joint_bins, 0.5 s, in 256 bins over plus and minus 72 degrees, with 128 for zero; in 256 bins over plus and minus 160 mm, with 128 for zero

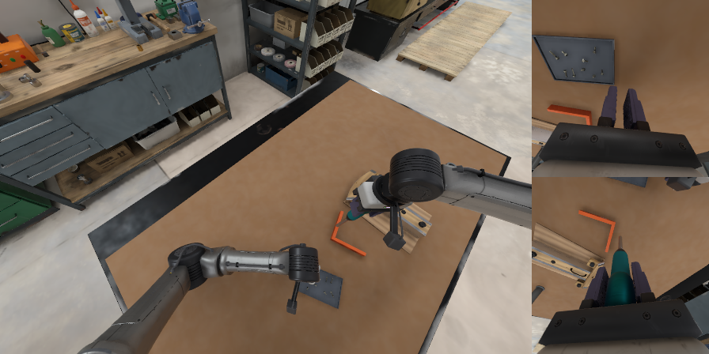R joints 93 63 -93 131 92 -86 68, 389 -256 300, 1 4 -100, -1 100 4, 34. L joints 36 3 -80 112 38 -105 64, 261 -109 91, 1 -10 -100, 50 86 -8, 14. Torso joints 374. Base. Head 0 60. Camera 226 0 746, 50 0 -87, 0 -100 0

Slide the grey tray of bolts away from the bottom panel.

129 129 128 128 128 125 127 0 131 120 118 118 130 128 148 39 128 128 128 128 128 128
